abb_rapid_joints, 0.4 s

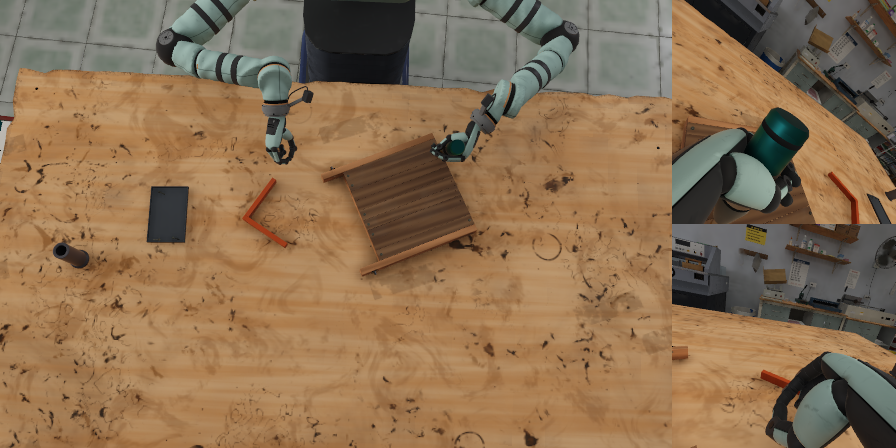R joints 74 66 -40 127 65 -99 140, 609 -154 111, 39 44 -81, 86 -49 15, 0, tips 15 33 90, 16 42 91, 6 37 59. L joints 48 74 -10 116 -103 48 -97, 594 182 177, 10 -98 -18, -92 -16 37, 0, tips 12 -45 98, 19 -40 102, 4 -31 97. Torso joints 84. Base. Camera 1114 -27 1466, -25 -1 -97, -5 100 1
T_ROB_R: MoveAbsJ [73.7,65.7,-40.0,127.3,65.3,-99.3,140.2], vmax, fine, tool0;
T_ROB_R: g_MoveTo 0.0;
T_ROB_R: Set_thumb [15.2,33.0,89.9];
T_ROB_R: Set_index [16.1,42.1,91.5];
T_ROB_R: Set_middle [5.7,36.8,58.5];
T_ROB_L: MoveAbsJ [47.6,73.9,-10.2,115.6,-102.6,47.5,-97.4], vmax, fine, tool0;
T_ROB_L: g_MoveTo 0.0;
T_ROB_L: Set_thumb [12.5,-44.7,98.3];
T_ROB_L: Set_index [18.8,-40.2,102.0];
T_ROB_L: Set_middle [4.1,-30.6,97.3];
Set_torso [83.7];
Set_base [0.0,0.0,0.0];

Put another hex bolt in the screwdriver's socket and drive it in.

T_ROB_R: MoveAbsJ [73.7,65.7,-40.0,127.3,65.4,-99.4,140.3], vmax, fine, tool0;
T_ROB_R: Set_thumb [15.3,34.0,89.9];
T_ROB_R: Set_index [16.0,40.8,90.7];
T_ROB_L: MoveAbsJ [35.2,74.1,-2.1,126.4,-111.8,35.9,-93.8], vmax, fine, tool0;
T_ROB_L: Set_thumb [18.3,-55.4,92.7];
T_ROB_L: Set_index [16.3,-30.1,96.8];
T_ROB_L: Set_middle [3.2,-27.9,95.7];
Set_base [0.0,0.1,0.0];
